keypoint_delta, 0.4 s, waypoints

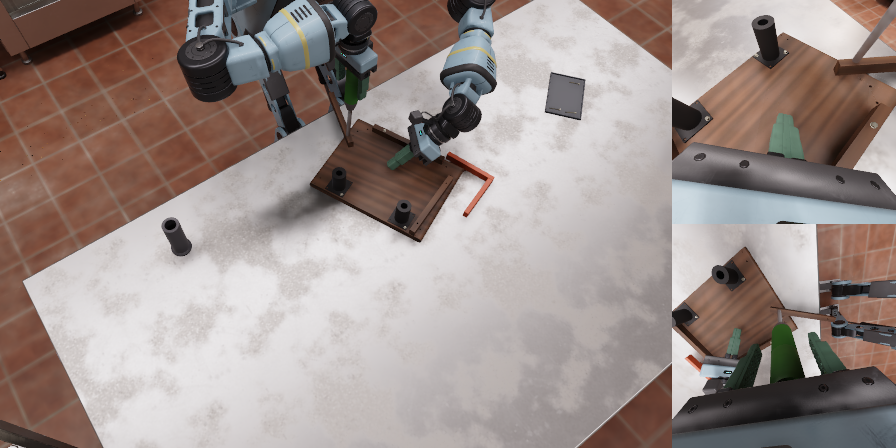R 43 993 914, 0 100 1, -63 0 78, 66. L 151 1169 816, -71 67 -22, -5 27 96, 0. Base. Camera 1961, 1 88 48, 100 -1 0

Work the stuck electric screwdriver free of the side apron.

R506500501495502499500500503 L498515500504506507504505498 B500500500
